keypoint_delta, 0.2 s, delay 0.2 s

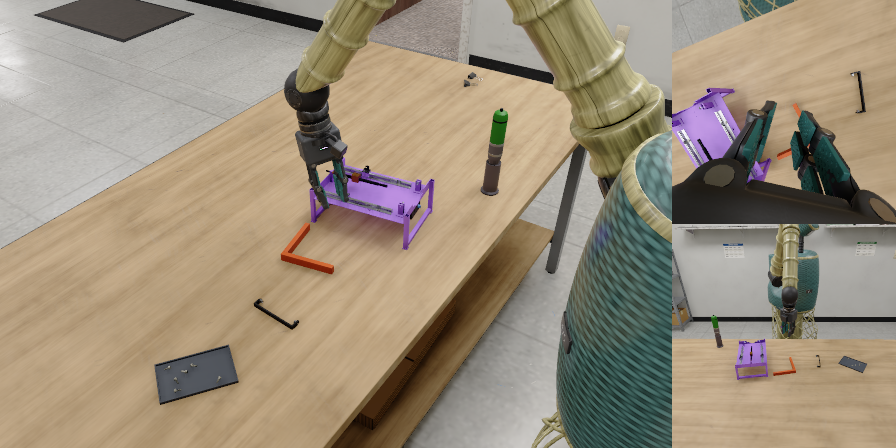R -32 734 1068, 17 98 -8, -93 13 -34, 31. Base. Camera 946, -2 61 79, 100 3 0

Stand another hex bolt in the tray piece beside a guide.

R450530425495501500509498490 B500500500
